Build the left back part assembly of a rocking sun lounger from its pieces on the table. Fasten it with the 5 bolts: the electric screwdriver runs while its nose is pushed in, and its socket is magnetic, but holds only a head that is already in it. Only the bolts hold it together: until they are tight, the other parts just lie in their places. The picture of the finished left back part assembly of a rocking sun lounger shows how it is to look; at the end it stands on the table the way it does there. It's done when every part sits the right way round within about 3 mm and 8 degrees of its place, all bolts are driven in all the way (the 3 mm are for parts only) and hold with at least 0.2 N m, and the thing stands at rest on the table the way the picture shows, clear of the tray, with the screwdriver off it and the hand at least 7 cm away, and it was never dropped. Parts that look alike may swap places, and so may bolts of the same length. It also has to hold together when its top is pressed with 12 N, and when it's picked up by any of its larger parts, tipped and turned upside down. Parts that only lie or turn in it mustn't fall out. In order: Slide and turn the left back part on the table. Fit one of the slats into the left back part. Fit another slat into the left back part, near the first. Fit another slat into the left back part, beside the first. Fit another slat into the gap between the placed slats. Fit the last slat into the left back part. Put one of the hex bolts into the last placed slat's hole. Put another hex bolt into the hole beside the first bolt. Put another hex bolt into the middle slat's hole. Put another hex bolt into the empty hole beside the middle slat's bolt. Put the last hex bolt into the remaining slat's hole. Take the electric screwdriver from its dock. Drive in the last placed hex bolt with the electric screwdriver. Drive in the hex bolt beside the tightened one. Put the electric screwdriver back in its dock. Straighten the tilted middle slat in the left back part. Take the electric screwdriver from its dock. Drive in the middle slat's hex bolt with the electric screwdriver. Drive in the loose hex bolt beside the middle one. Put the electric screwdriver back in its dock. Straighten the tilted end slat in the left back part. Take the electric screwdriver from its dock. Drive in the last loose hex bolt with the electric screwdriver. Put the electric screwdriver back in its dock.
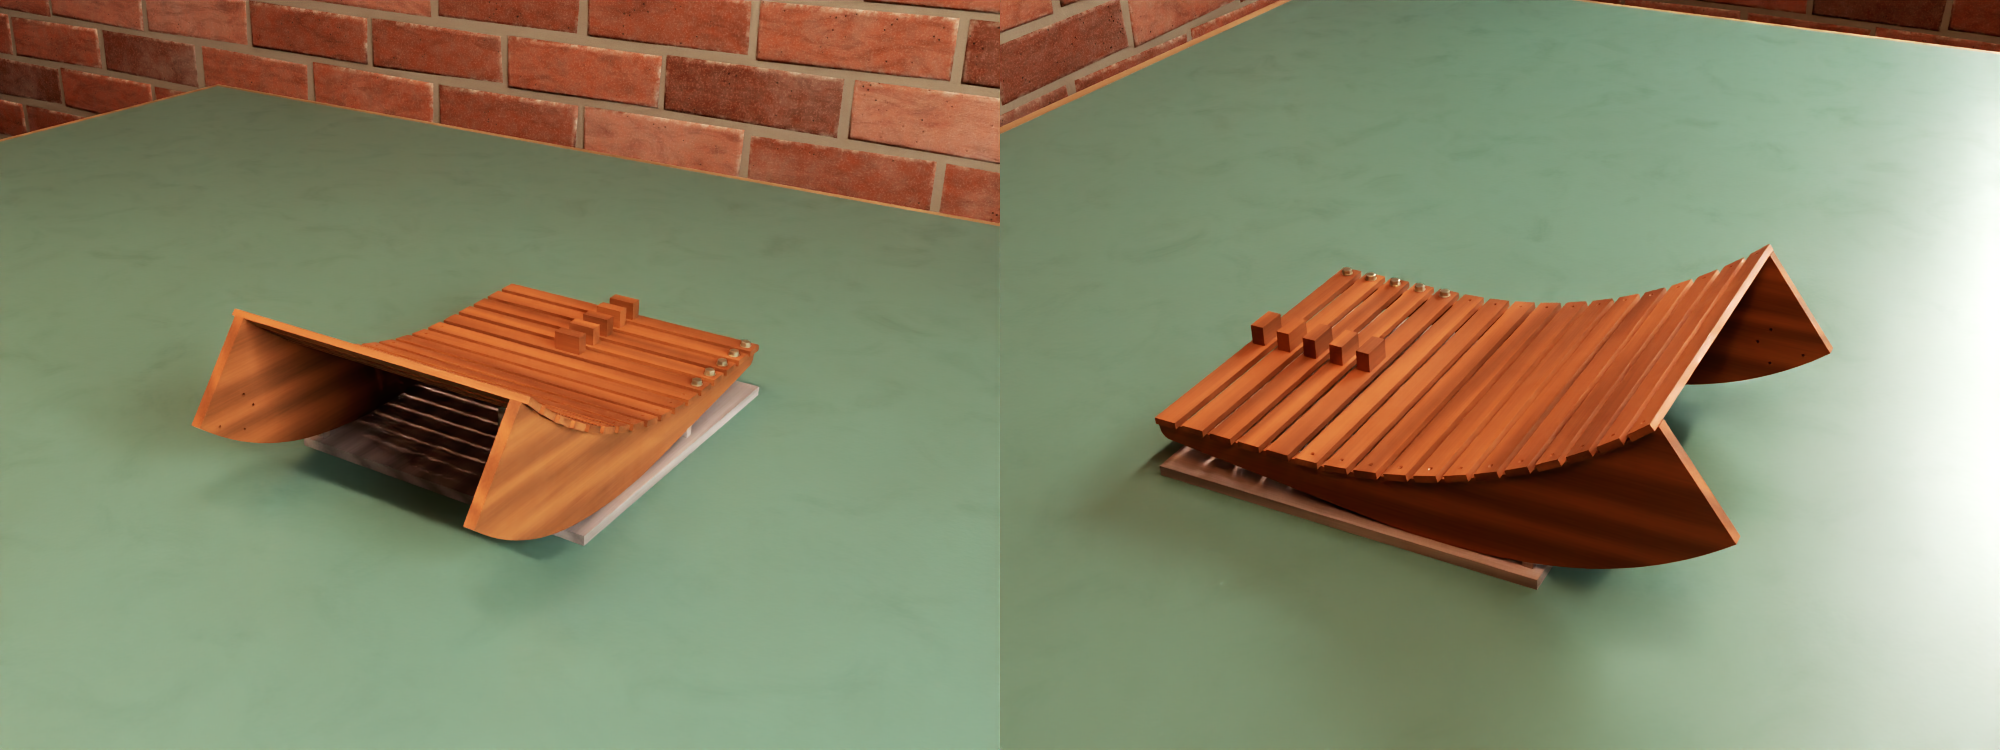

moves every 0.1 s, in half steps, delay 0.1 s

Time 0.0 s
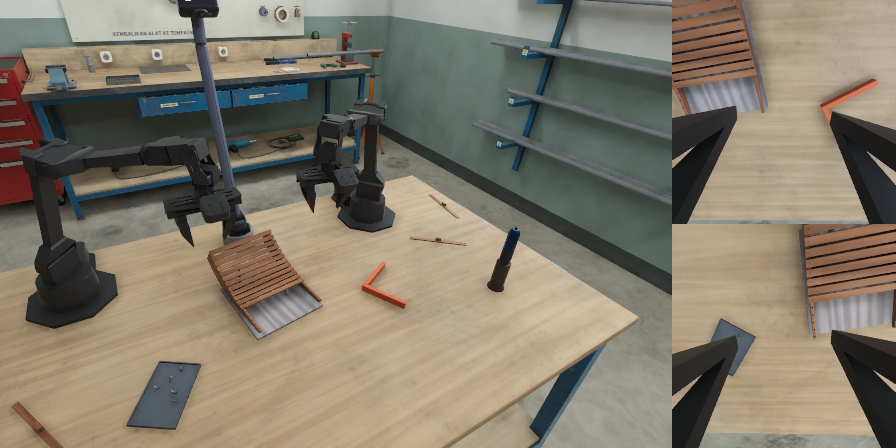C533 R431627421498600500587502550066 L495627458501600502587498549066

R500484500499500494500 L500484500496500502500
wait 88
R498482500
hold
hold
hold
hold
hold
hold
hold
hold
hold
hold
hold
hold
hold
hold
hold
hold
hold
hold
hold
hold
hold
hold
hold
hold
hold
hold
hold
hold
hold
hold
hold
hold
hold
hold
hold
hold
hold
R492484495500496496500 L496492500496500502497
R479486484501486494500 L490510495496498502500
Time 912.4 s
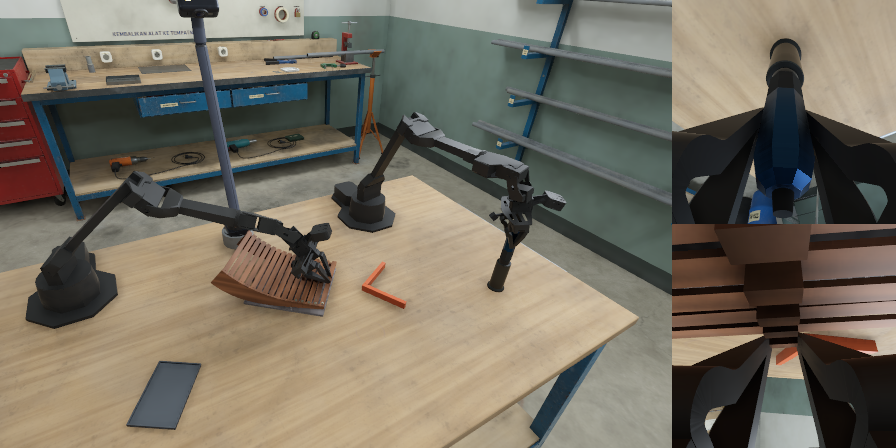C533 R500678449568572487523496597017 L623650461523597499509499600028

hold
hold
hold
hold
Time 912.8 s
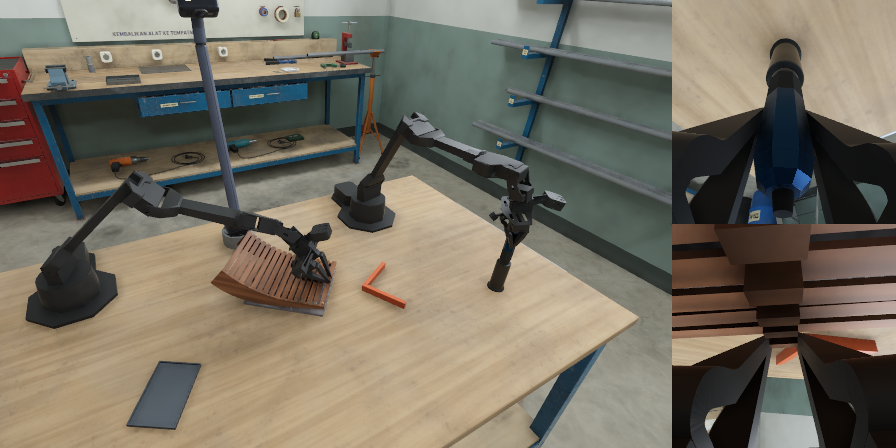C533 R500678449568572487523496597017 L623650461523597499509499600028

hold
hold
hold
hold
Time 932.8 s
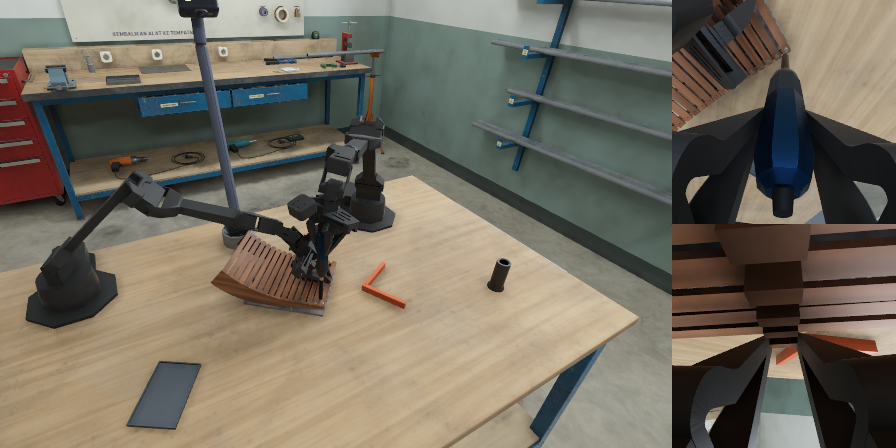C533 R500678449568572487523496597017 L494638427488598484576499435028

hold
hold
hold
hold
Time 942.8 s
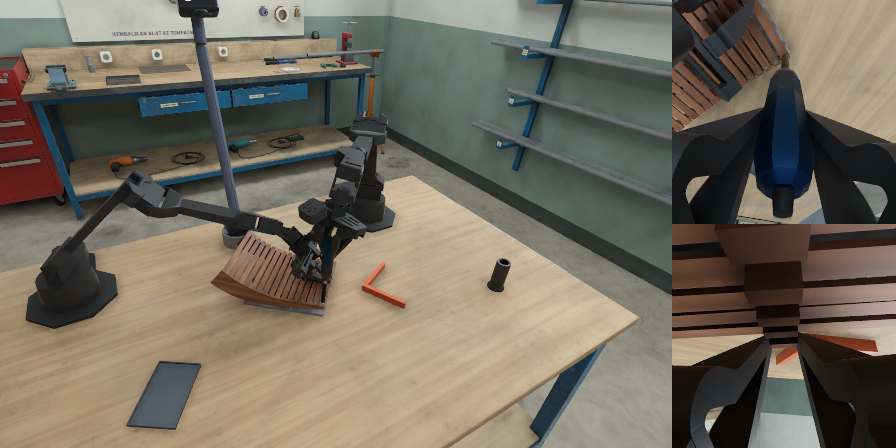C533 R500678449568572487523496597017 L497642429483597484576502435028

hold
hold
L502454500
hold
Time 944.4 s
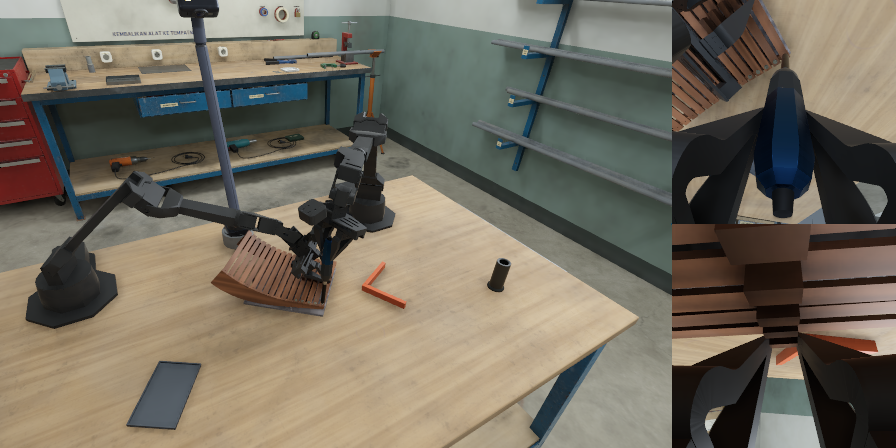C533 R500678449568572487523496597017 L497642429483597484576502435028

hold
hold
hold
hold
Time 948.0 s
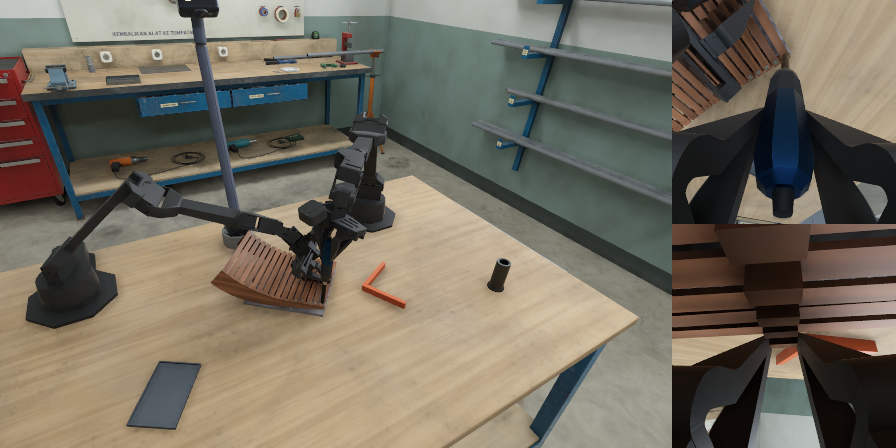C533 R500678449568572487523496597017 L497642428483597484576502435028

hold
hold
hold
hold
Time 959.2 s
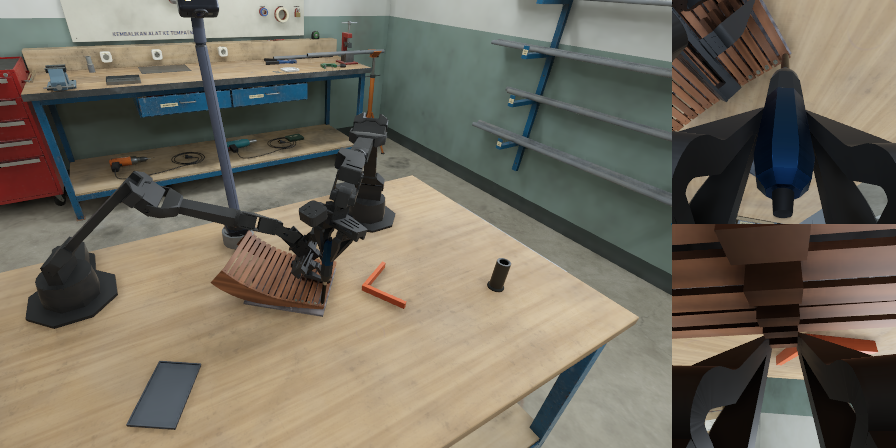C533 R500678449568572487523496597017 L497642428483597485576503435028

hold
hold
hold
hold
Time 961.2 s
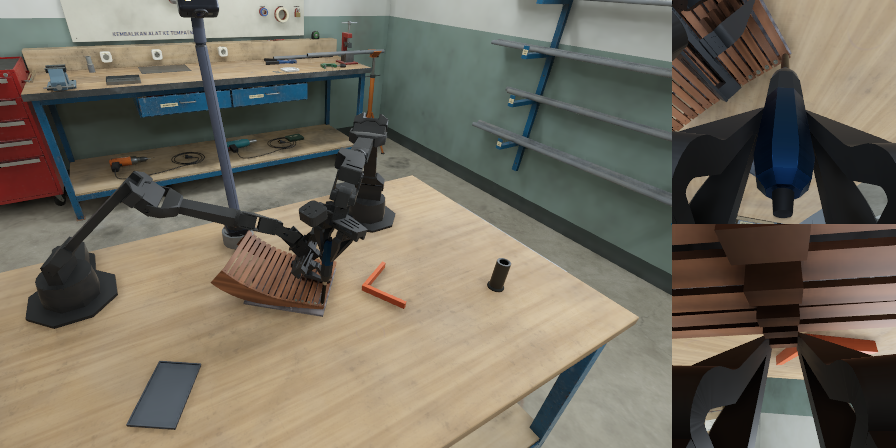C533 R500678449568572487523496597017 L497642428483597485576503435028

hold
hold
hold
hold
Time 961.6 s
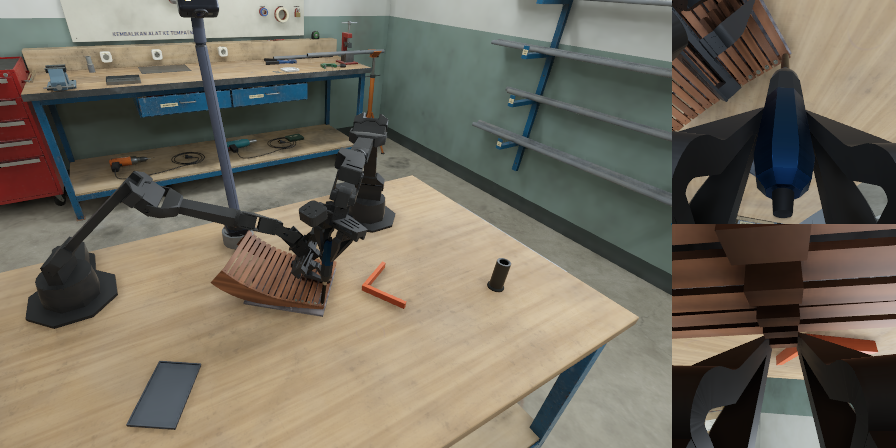C533 R500678449568572487523496597017 L497642428482597485576503435028

hold
hold
hold
hold
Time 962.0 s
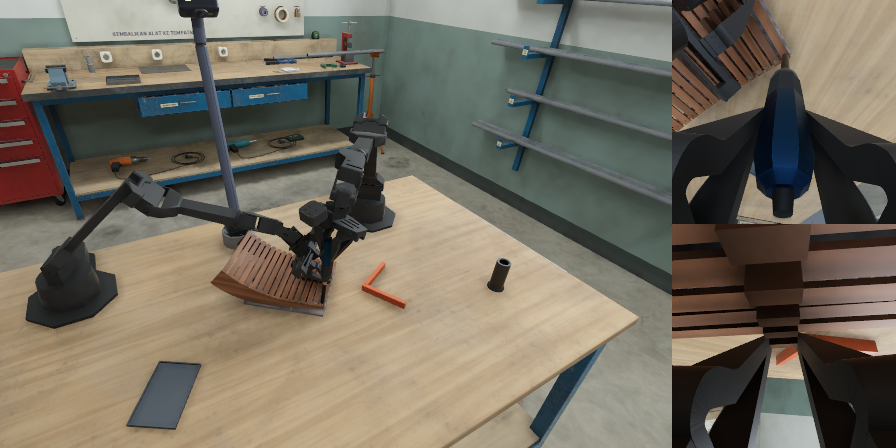C533 R500678449568572487523496597017 L497642428482597485576503435028

hold
hold
hold
hold
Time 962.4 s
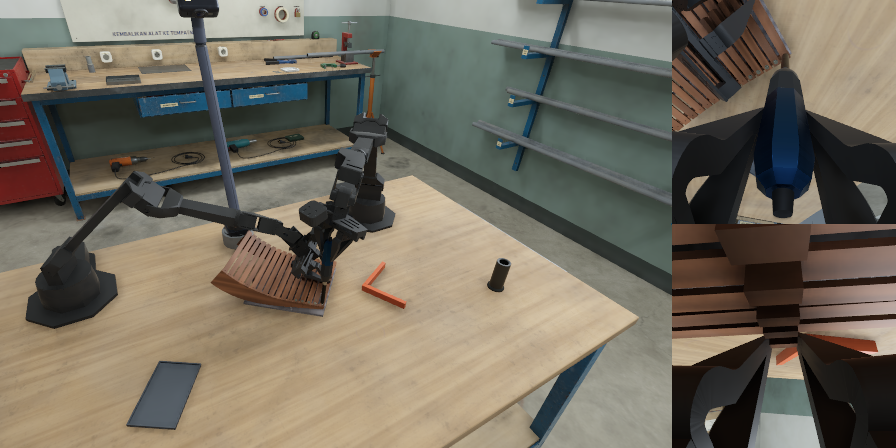C533 R500678449568572487523496597017 L497642428482597485576503435028

hold
hold
hold
hold
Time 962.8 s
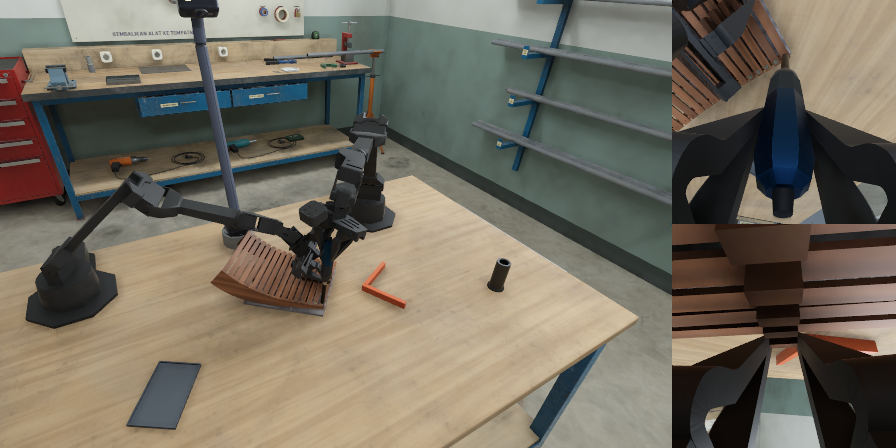C533 R500678449568572487523496597017 L497642428482597485576503435028

hold
hold
hold
hold
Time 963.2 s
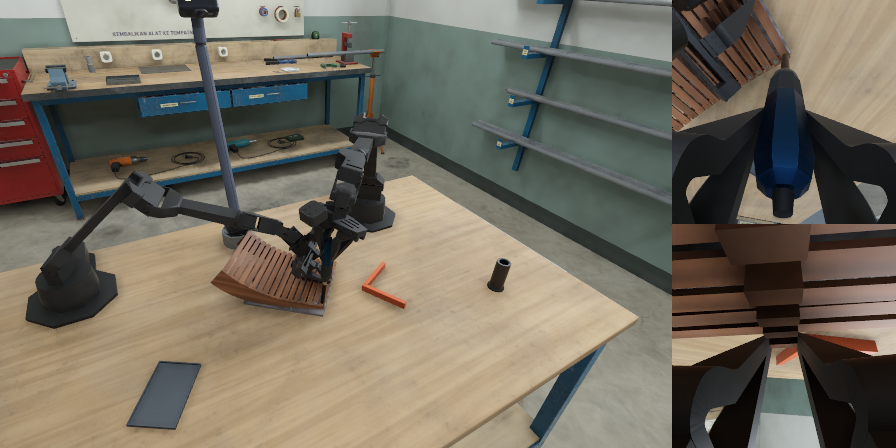C533 R500678449568572487523496597017 L497642428482597485576503435028

hold
hold
hold
hold
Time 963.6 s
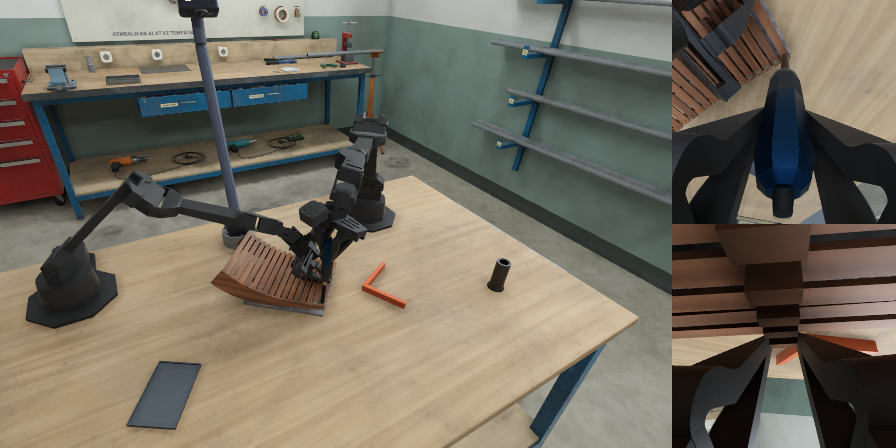C533 R500678449568572487523496597017 L497642428482597485576503435028

hold
hold
hold
hold
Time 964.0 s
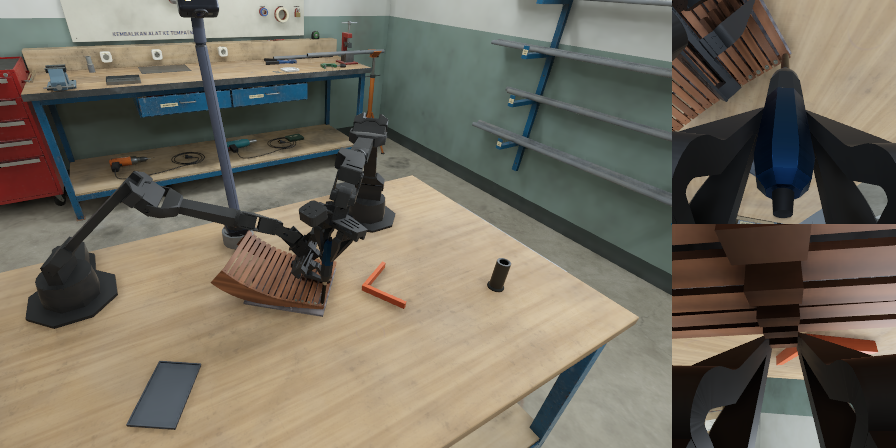C533 R500678449568572487523496597017 L497642428482597485576503435028

hold
hold
hold
hold
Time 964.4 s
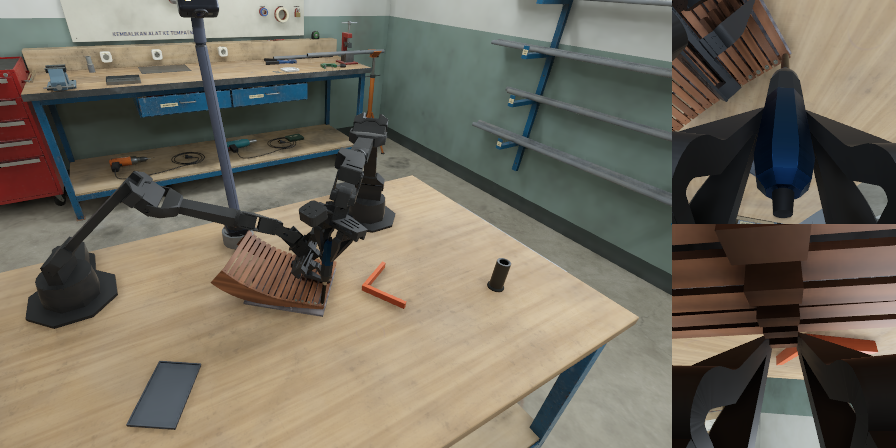C533 R500678449568572487523496597017 L497642428482597485576503435028

hold
hold
hold
hold
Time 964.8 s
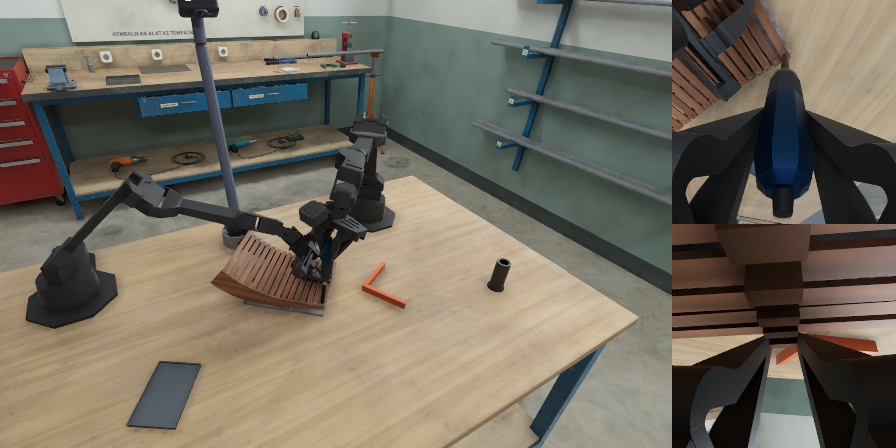C533 R500678449568572487523496597017 L497642428482597485576503435028

hold
hold
hold
hold
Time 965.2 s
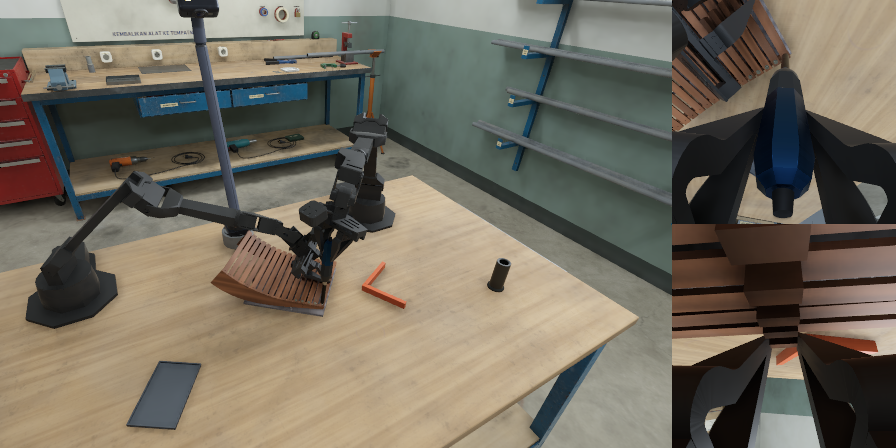C533 R500678449568572487523496597017 L497642428482597485576503435028

hold
L496488498
L498492498498500502500
L498498498500500502500
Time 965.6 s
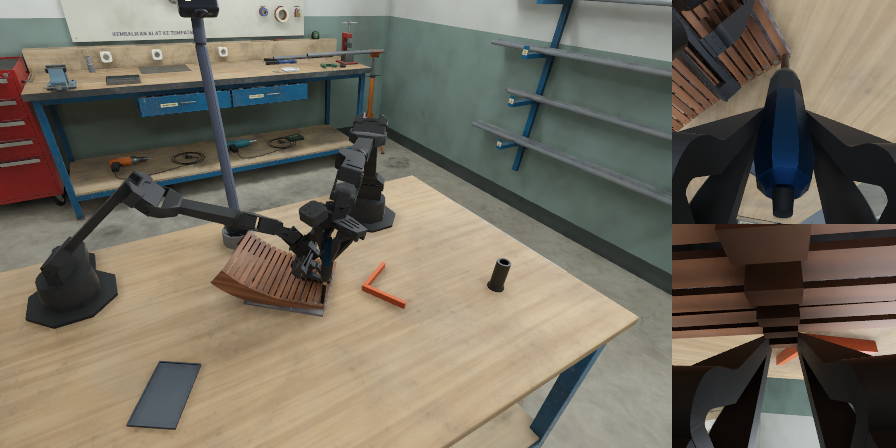C533 R500678449568572487523496597017 L497642428482597485576503435028

L498504498
L498510500502500500500
L496512500
L496512500504500500500
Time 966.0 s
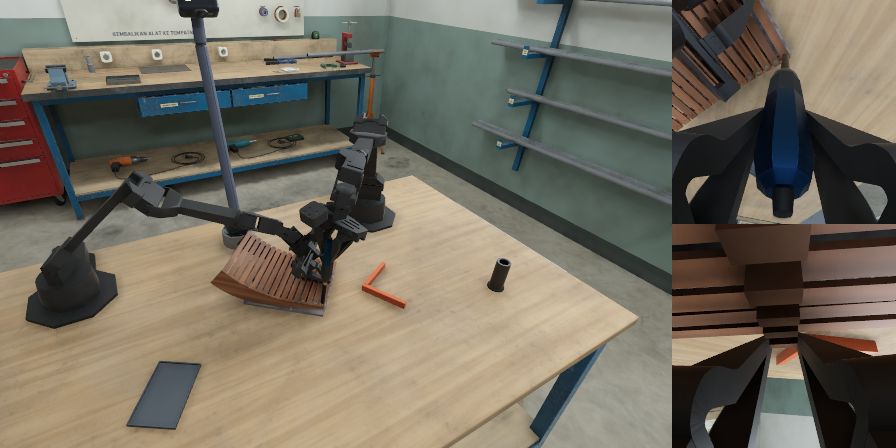C533 R500678449568572487523496597017 L497643428482597485576504435028

hold
L498508502
hold
hold
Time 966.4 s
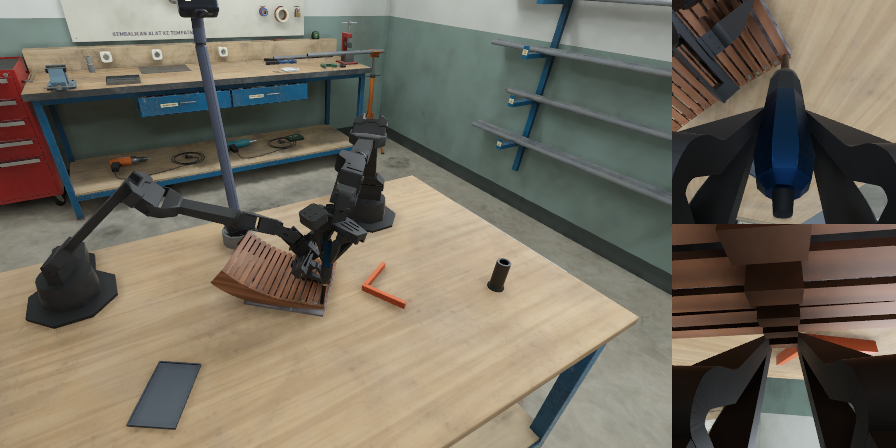C533 R500678449568572487523496597017 L497644428482597485576504435028

hold
hold
hold
hold
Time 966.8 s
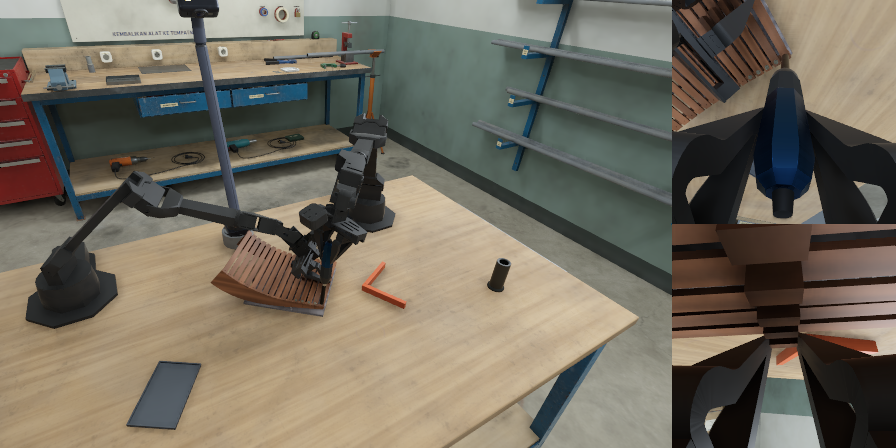C533 R500678449568572487523496597017 L497644428482597485576505435028

hold
L498504502502502498500
L494502501500500496500
L490500501501500492500
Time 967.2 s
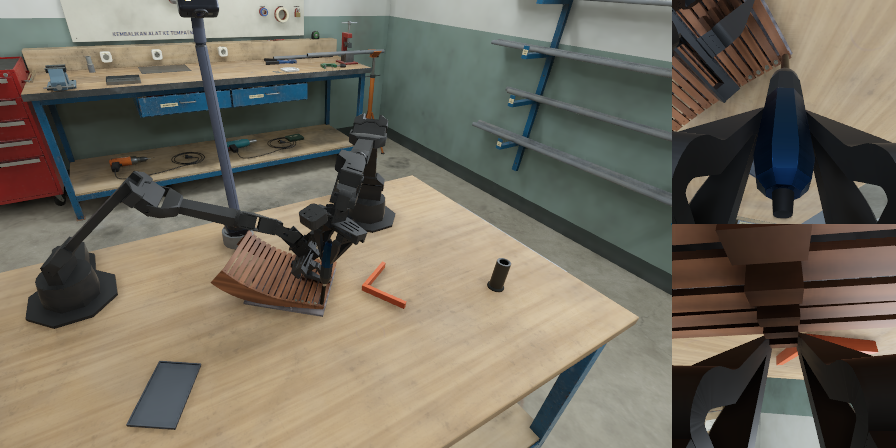C533 R500678449568572487523496597017 L497644428482597486576505435028

L486502501501500490500
L486502501503502488500
L486504501503502490500
L488504503503500490500
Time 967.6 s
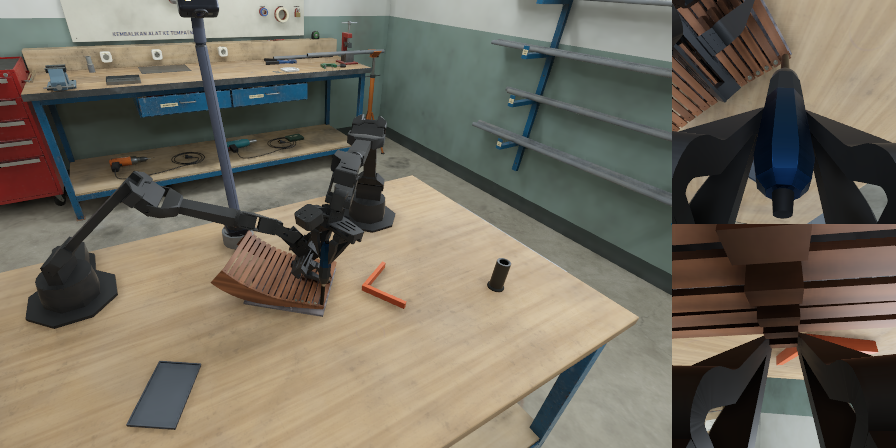C533 R500678449568572487523496597017 L495644428486598486576501435028

L488506503503500492500
L490508503
L493514507504502496500
L495516510506500497500
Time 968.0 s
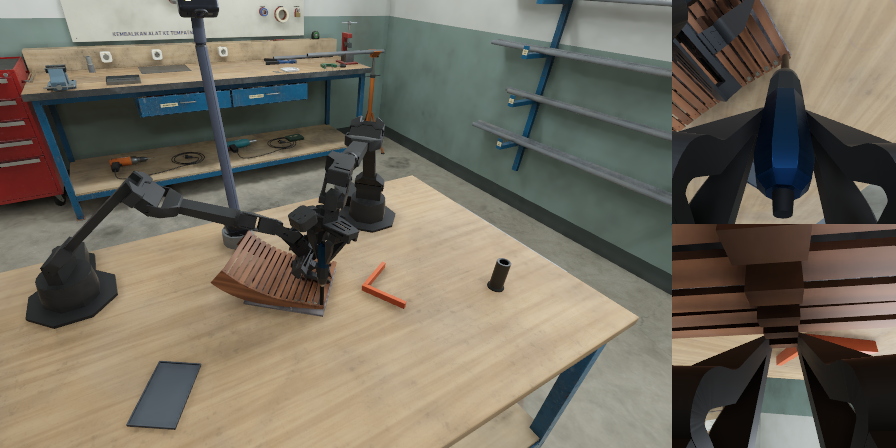C533 R500678449568572487523496597017 L494644427489598486576499435028

L497518510
L497520510
L497520510
L497522510
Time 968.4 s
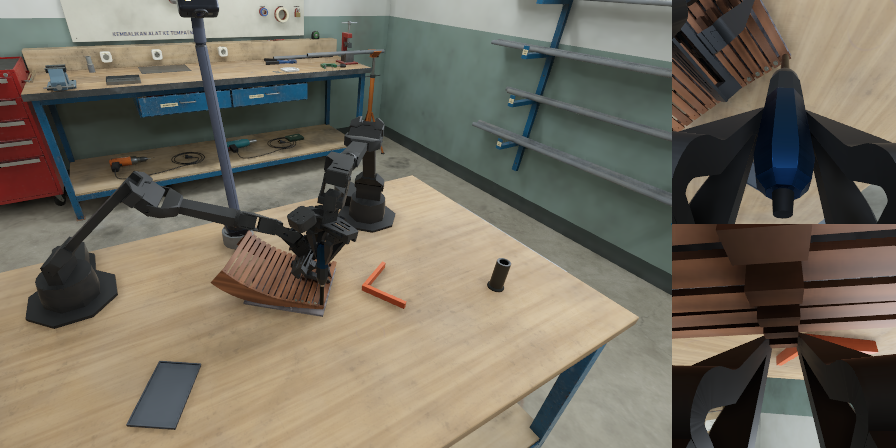C533 R500678449568572487523496597017 L494644427490598486576499435028

L497522510
L497524510
hold
L497526510508502497500
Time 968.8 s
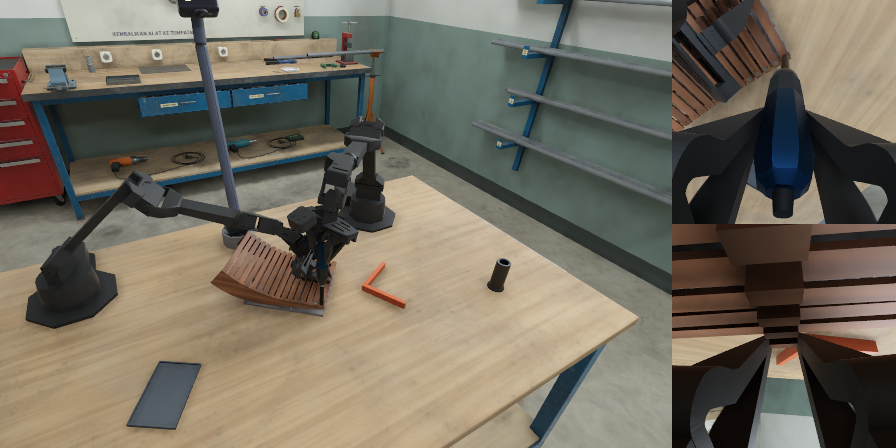C533 R500678449568572487523496597017 L494645427490598486576499435028

hold
L497528510
hold
hold
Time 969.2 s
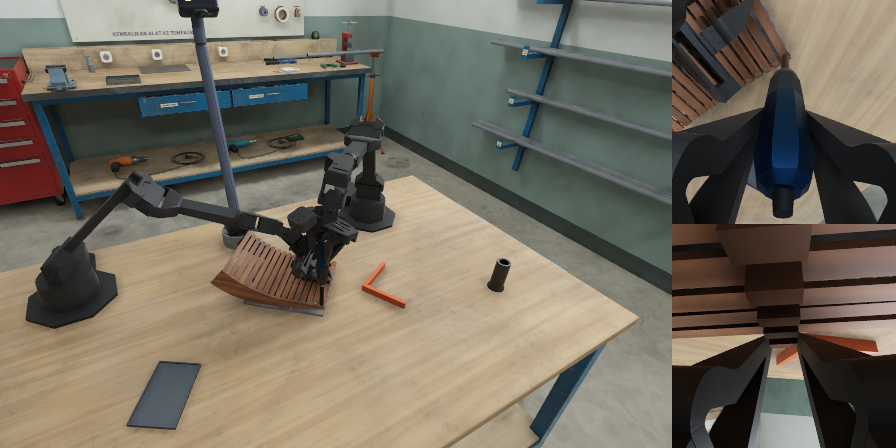C533 R500678449568572487523496597017 L494645427490598486576499435028

L497530510
L499530512
hold
hold
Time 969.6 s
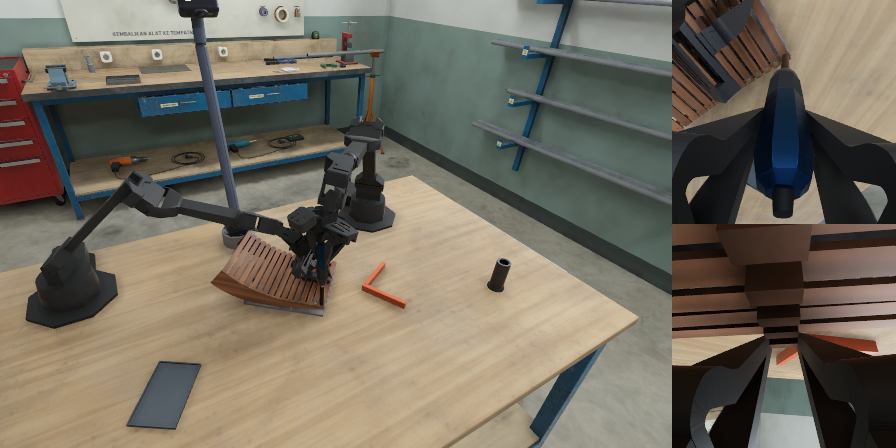C533 R500678449568572487523496597017 L494645427490598486576499435028

hold
hold
hold
hold
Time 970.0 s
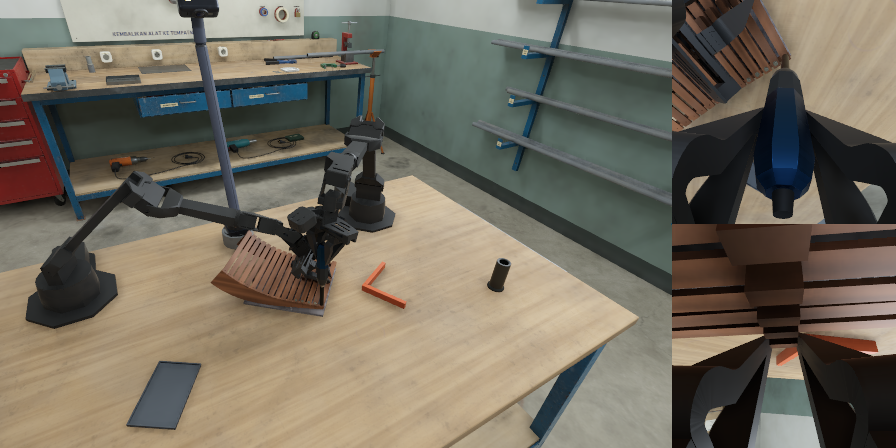C533 R500678449568572487523496597017 L494645428490598486576499435028

hold
hold
hold
hold
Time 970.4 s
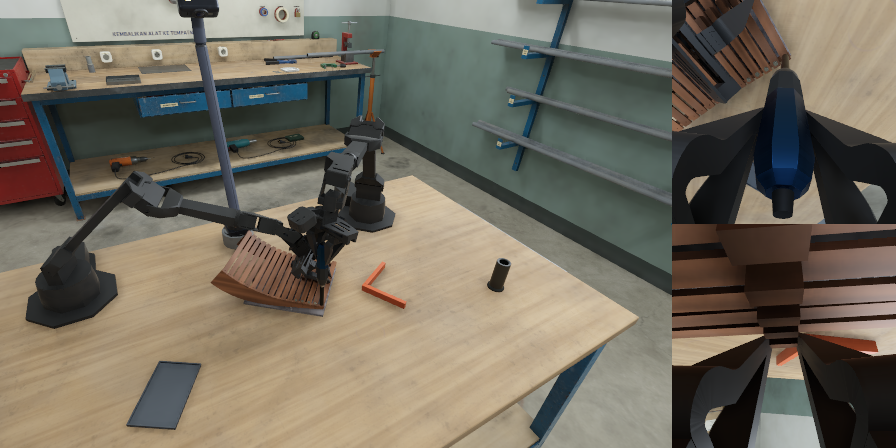C533 R500678449568572487523496597017 L494645428490598486576499435028

hold
hold
hold
hold
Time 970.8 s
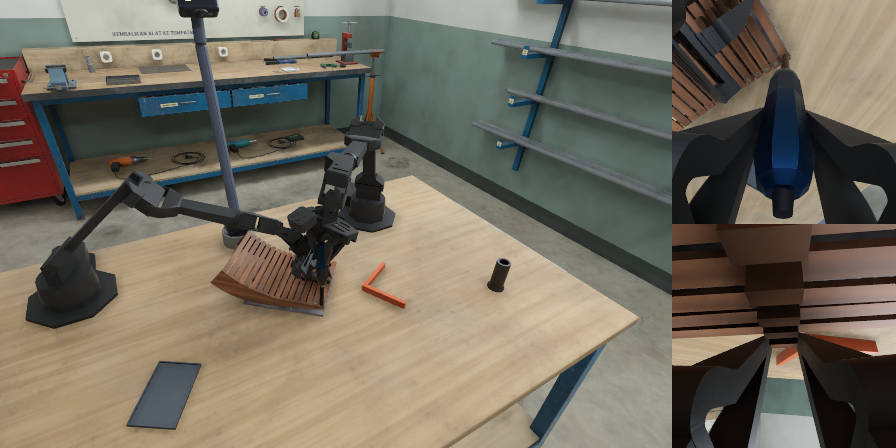C533 R500678449568572487523496597017 L494645428490598486576499435028

hold
hold
hold
hold
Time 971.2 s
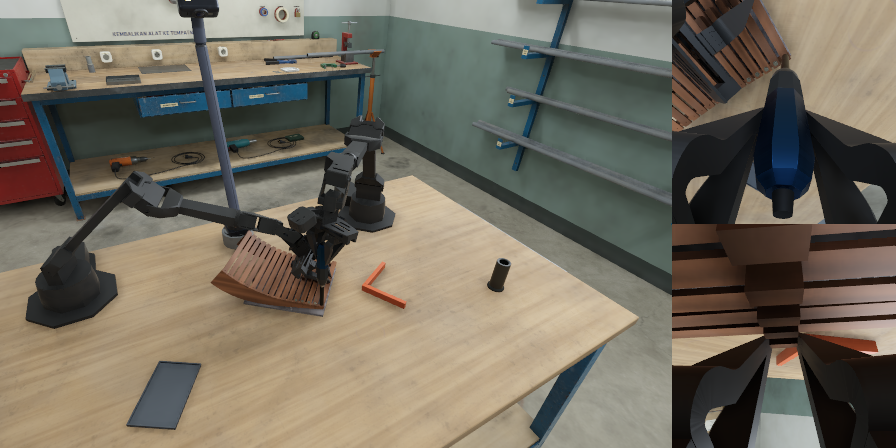C533 R500678449568572487523496597017 L494645428490598486576499435028

hold
hold
hold
hold
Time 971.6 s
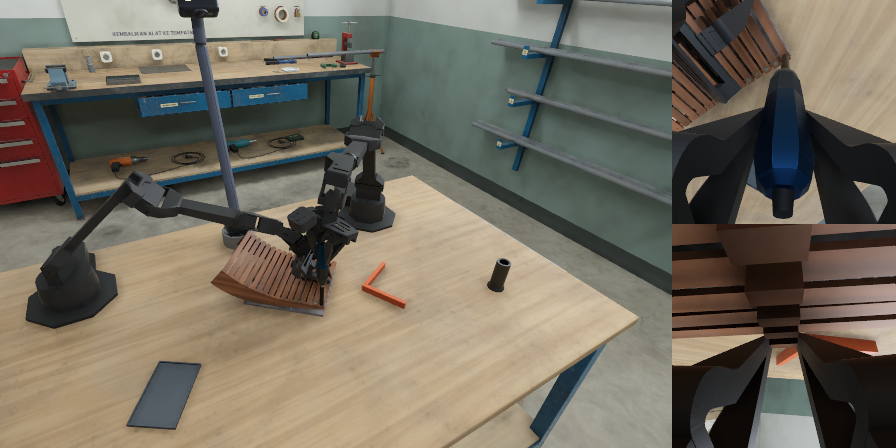C533 R500678449568572487523496597017 L494645428490598486576499435028

hold
hold
hold
hold
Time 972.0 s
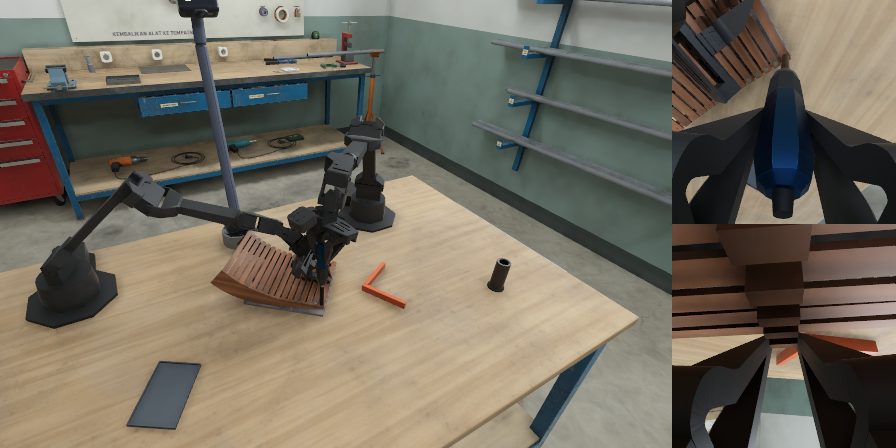C533 R500678449568572487523496597017 L494645428490598486576499435028

L497530510
hold
hold
hold
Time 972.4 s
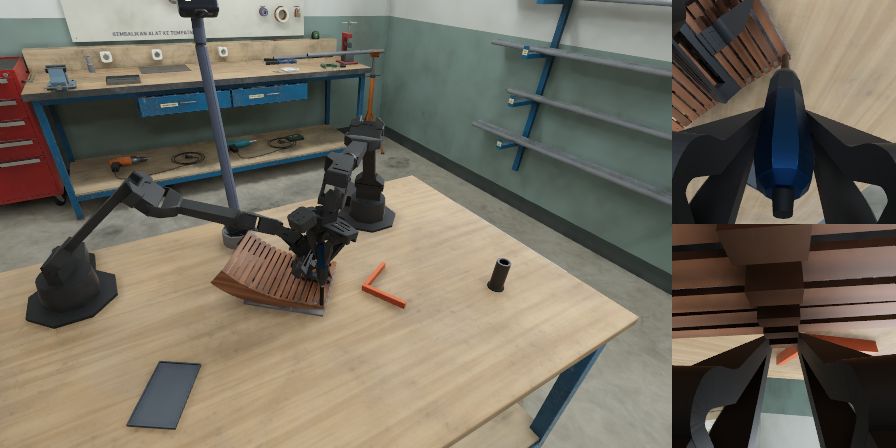C533 R500678449568572487523496597017 L494645428490598486576499435028

hold
hold
hold
hold
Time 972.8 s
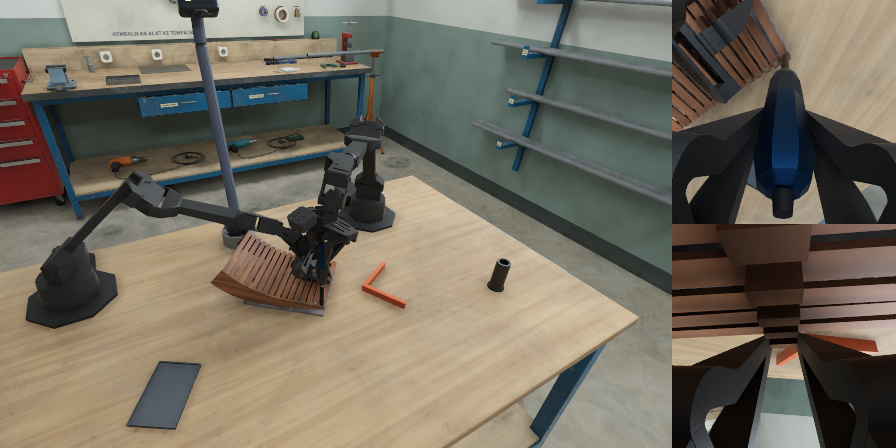C533 R500678449568572487523496597017 L494645428490598486576499435028

hold
hold
hold
hold
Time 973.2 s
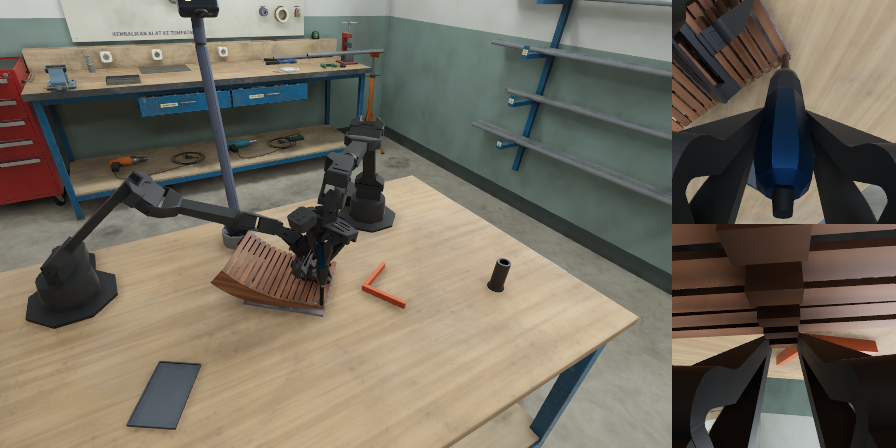C533 R500678449568572487523496597017 L494645428490598486576499435028

hold
hold
hold
hold
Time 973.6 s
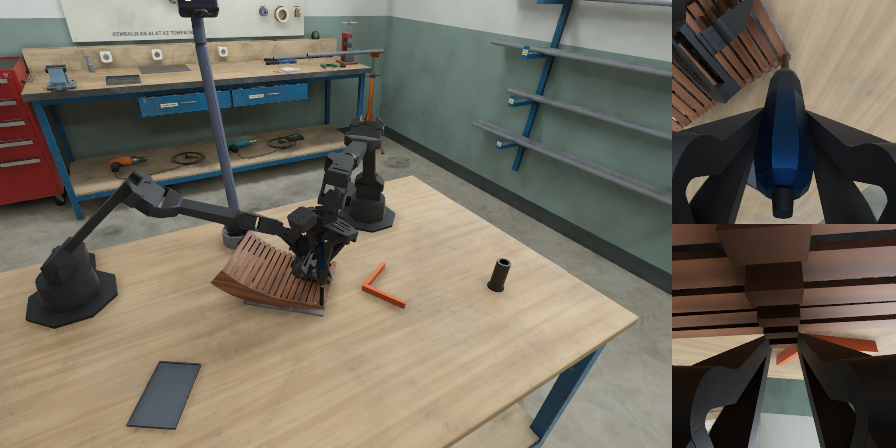C533 R500678449568572487523496597017 L494645428490598486576499435028

hold
hold
hold
hold
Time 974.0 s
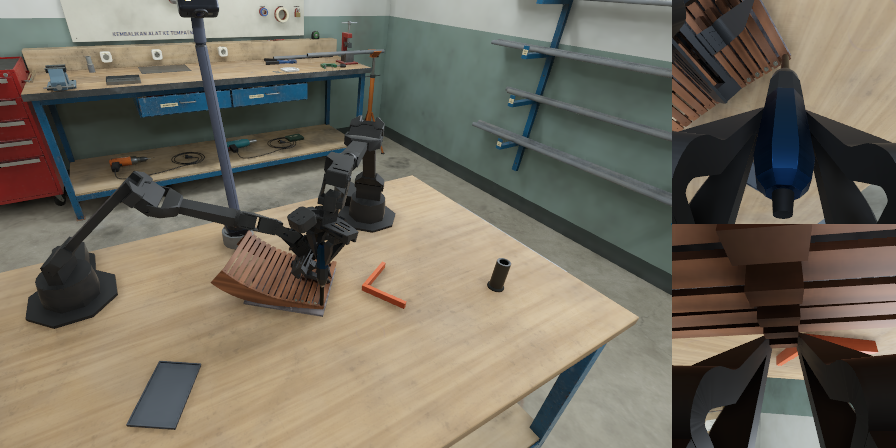C533 R500678449568572487523496597017 L494645428490598486576499435028

hold
hold
hold
hold
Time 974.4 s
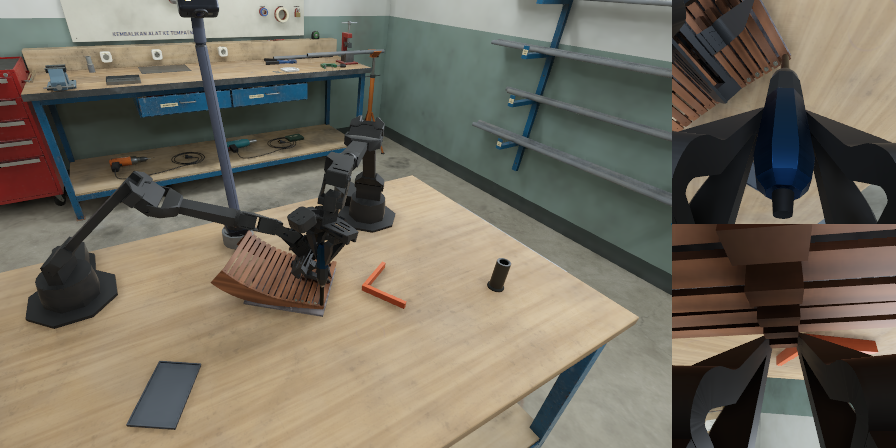C533 R500678449568572487523496597017 L494645428490598486576499435028

hold
hold
hold
hold
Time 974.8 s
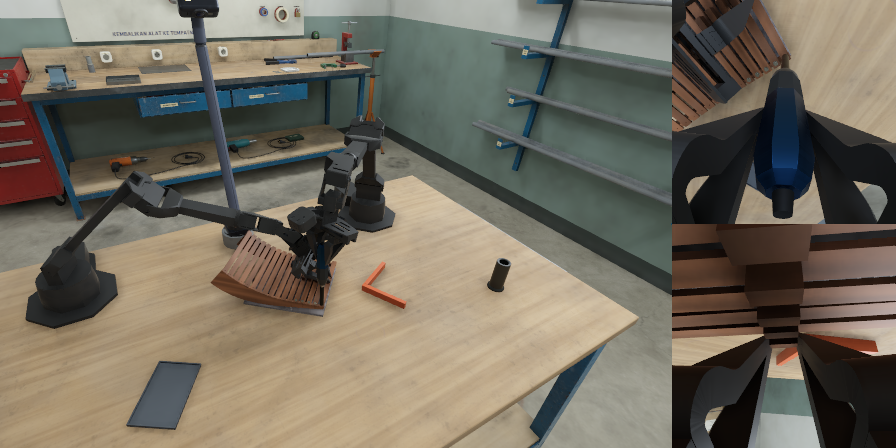C533 R500678449568572487523496597017 L494645428490598486576499435028

hold
hold
hold
hold
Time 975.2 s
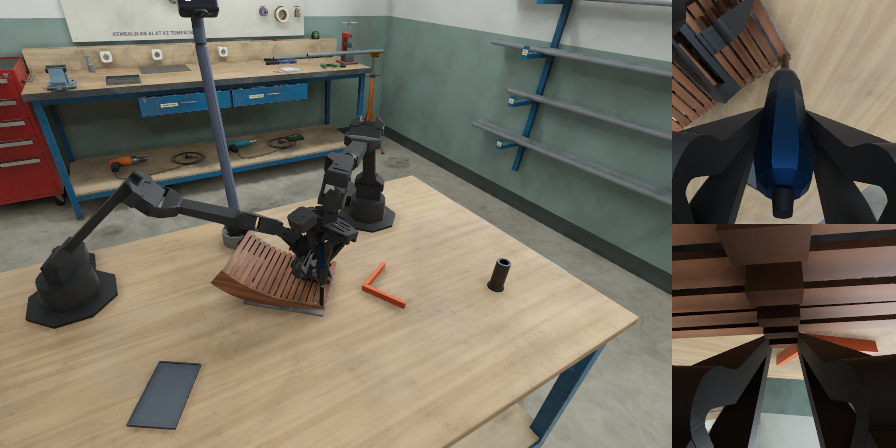C533 R500678449568572487523496597017 L494645428490598486576499435028

hold
hold
hold
hold
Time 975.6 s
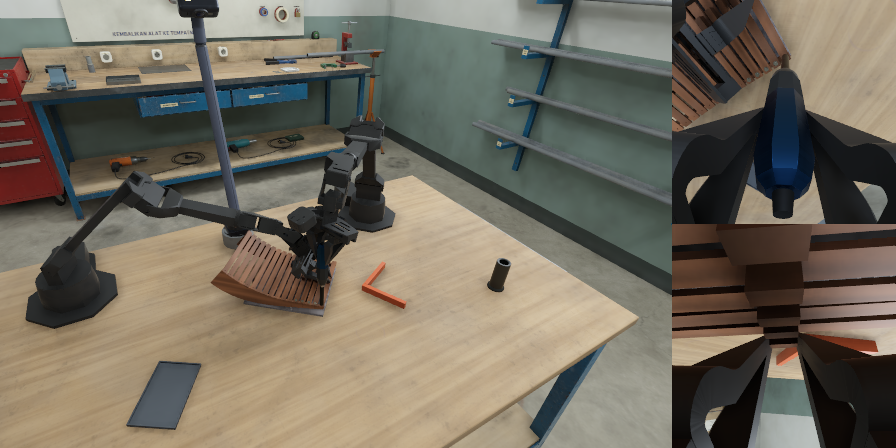C533 R500678449568572487523496597017 L494645428490598486576499435028

hold
hold
hold
R502488500500500498500
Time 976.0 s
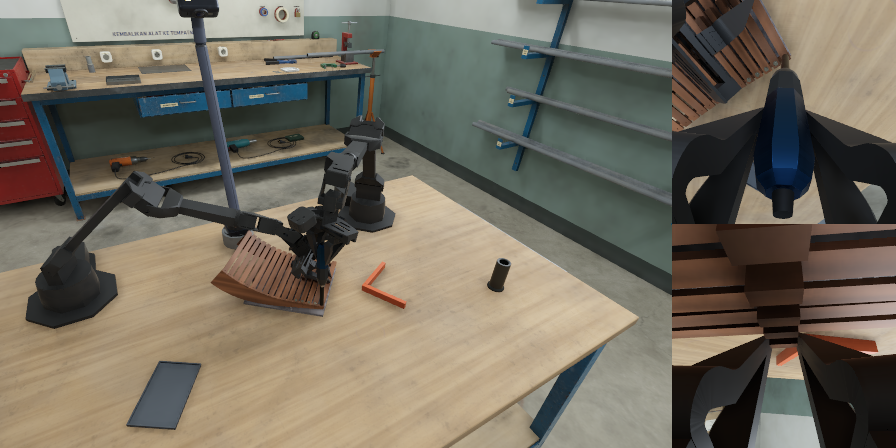C533 R500678449568572487523496597017 L494645428490598486576499435028

R498502498500500502500
R492520497499502506500 L497524510
R488532497499502508500 L495496508500502500500
R484544497501504512500 L496466506494500503500
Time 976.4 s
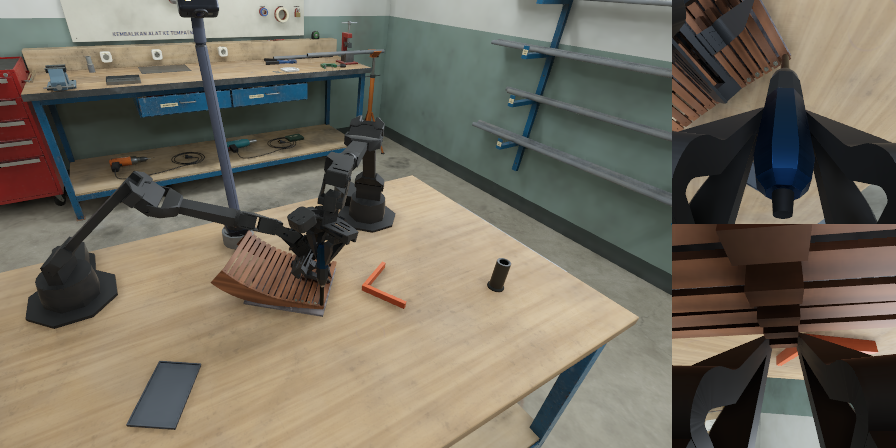C533 R500678449568572487523496597017 L494645428490598486576499435028

R484546497 L494448505490500503500
L494440501488500505500
L492446499492500503500
L490448497494500503500
